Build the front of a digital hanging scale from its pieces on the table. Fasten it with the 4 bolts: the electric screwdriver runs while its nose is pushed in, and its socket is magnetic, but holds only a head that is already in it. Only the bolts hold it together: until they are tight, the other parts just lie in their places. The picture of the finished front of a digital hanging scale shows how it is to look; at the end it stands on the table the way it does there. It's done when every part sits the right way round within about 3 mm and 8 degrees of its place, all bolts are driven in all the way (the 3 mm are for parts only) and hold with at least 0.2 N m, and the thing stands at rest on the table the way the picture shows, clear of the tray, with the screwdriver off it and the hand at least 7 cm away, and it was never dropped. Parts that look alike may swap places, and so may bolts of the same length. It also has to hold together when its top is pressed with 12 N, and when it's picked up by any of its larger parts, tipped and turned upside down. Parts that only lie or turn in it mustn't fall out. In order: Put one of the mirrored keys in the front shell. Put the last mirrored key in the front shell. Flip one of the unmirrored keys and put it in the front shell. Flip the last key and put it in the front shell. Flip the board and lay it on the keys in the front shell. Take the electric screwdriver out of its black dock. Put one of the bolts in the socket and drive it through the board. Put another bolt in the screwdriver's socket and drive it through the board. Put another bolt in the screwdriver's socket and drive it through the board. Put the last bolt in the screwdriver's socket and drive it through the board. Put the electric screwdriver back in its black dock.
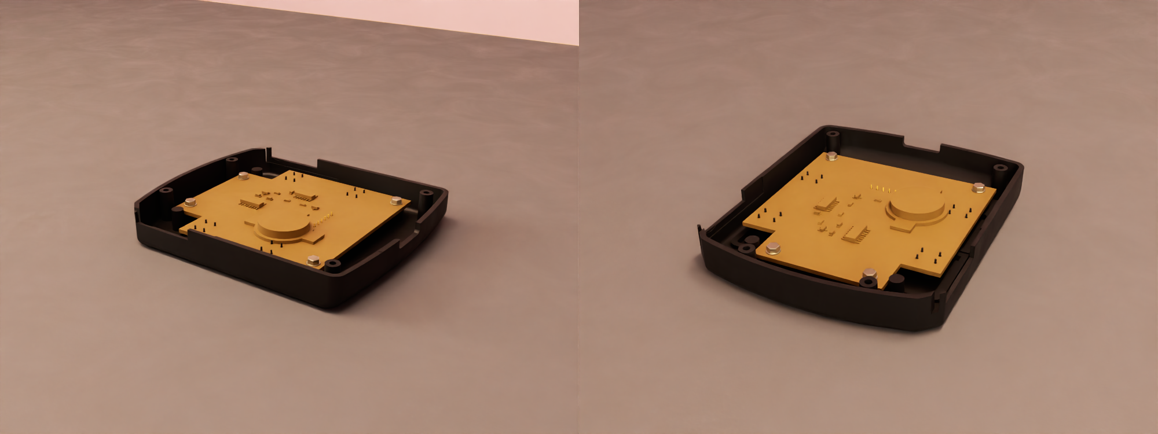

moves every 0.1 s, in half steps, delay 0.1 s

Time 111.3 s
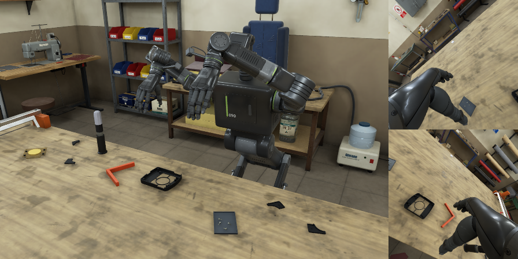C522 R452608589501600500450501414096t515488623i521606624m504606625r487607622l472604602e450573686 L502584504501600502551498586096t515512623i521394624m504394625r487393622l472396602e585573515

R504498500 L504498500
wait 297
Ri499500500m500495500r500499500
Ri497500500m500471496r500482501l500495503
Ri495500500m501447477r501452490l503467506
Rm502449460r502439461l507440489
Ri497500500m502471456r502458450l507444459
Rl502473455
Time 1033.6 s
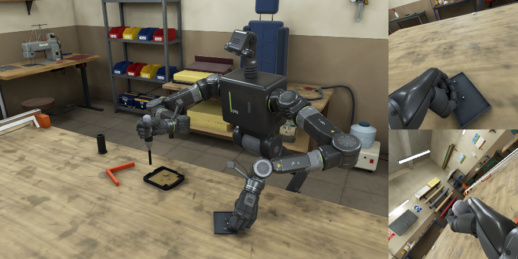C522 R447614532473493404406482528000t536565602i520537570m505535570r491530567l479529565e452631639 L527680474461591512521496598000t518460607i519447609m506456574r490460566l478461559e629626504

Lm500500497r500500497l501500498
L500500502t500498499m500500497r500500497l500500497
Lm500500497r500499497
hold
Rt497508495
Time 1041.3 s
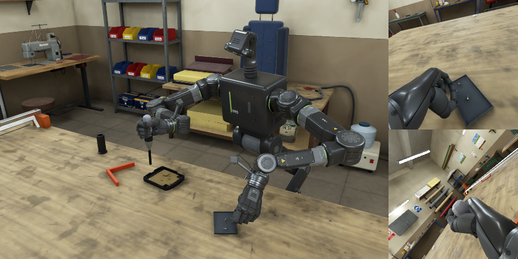C522 R447614533473493404406482528000t536565602i520537570m505535570r491530567l479529565e452631639 L530674473461591512521496598000t518461606i520448608m506455563r490457556l478458551e631623505

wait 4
Ri502508484
hold
hold
L502494502500502500500
R502496502500498500500 L502490502502502502500
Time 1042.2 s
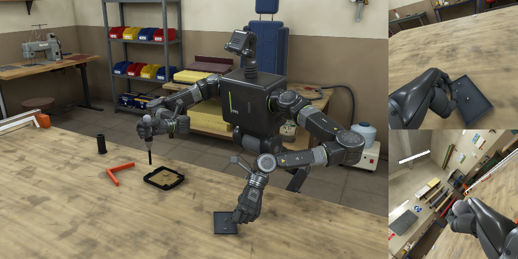C522 R447614533473493404406482528000t536565602i520537570m506535570r491530567l479529565e452631639 L530674474461591512521496598000t519461606i520449608m506455563r490457556l478458551e631623505

R506496502498498498500 L502484504502504504500
R510496501496496498500 L500480506503508508500
R514494497496494498500 L497478510505514510500
R518496495494490498500i501508484 L497478512509518515500
R522496494492488497500 L495480514511520517500t500493496
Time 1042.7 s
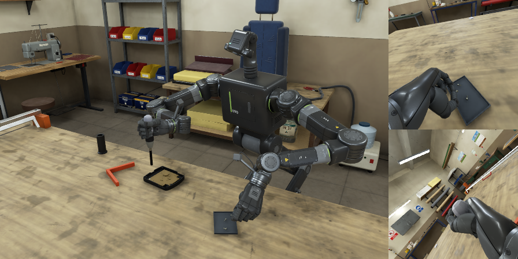C522 R449614532475491404405483526000t536565602i520537570m506535570r491530567l479529565e452631639 L530671474457589517526495596000t519461606i520449608m506455563r490457556l478458551e634621505

R526498494490488495500t499507496 L493480518513520517500
R529496492488486495500 L493482520515520515500
R531496490488486495500 L493484520515522515500
R533498490486484493500t498507496 L493486520515522515500
R535498488486484493500e507510492 L493488520517520515500
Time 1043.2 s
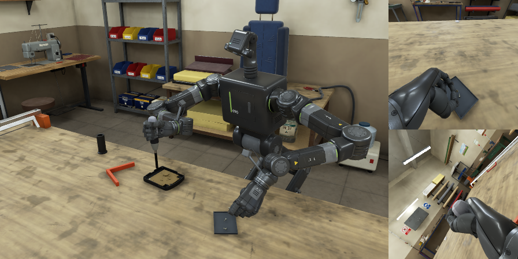C522 R455614529485483403402488517000t536565602i520537570m506535570r491530567l479529565e453634638 L528667478451580534543489589000t519461606i520449608m506455563r490457556l478458551e637619507

R533498488486482493500 L493490522517520513500
R531496488486484493500 L493492522519522511500
R531498490488484493500 L491492521519522509500
R533498490488484493500 L489492521519522509500
R535498488488482493500e509510491 L487494521519522509500
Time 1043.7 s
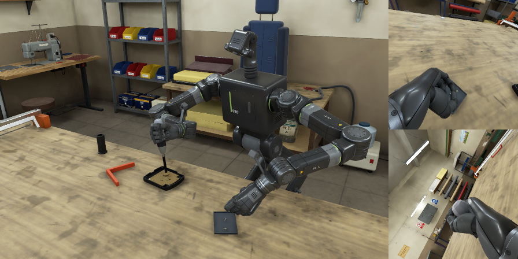C522 R464614526497472404400495505000t536565602i520537570m506535570r491530567l479529565e455638636 L526666483451569553559482578000t519461606i520449608m506455563r490457556l478458551e637620506

R535498488487482491500 L489496521520522507500
R533498488487484491500 L489494521522522505500
R533498488489484491500i501508485 L489494521522522503500
R533496488488484493500e509508487 L488494523522520503500
R531498486489484491500 L488494523520520501500
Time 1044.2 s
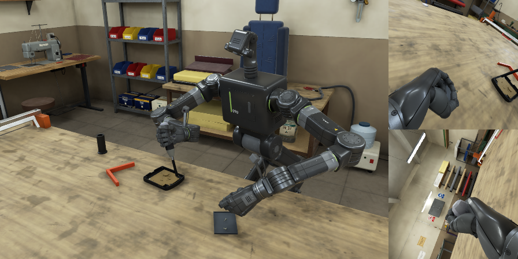C522 R472614522508461408400502491000t536565602i520537570m506535570r491530567l479529565e458641634 L523664488459555572573473562000t519461606i520449608m506455563r490457556l478458551e631625505

R533500484489484491500 L486494523520522501500
R537500484489484491500 L486496523520522499500
R537498486489484491500 L486498523522522497500
R537498486489482489500e515510483 L488496525520522495500
R535498488489482489500 L488496525520522495500
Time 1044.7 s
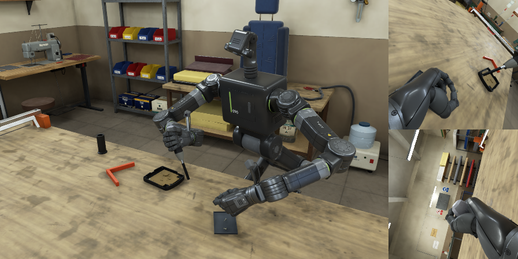C522 R480614518516451414403507478000t536565602i520537570m506535570r491530567l479529565e461645630 L520664493472541587583464543000t519461606i520449608m506455563r490457556l478458551e622630503

R533498488491484491500 L486498525520520493500
R533498488491486491500 L484498525521520491500e444508492
R529496490493488491500t497508495 L486498527519522491500
R525498492493490491500 L488498525517522491500
R518496495494492494500 L488500527517522489500
